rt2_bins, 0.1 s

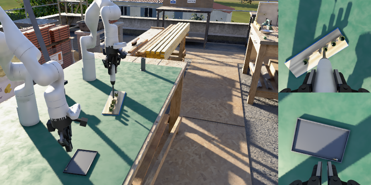R 449 -552 99, 10 5 -99, 37 -93 -1, 9. L 412 -21 234, 0 -1 -100, -34 -94 1, 32. Camera 958 -1223 702, -28 86 -42, 95 31 1

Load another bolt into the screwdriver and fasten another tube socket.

0 127 119 118 126 134 122 227 128 128 128 128 128 128 255
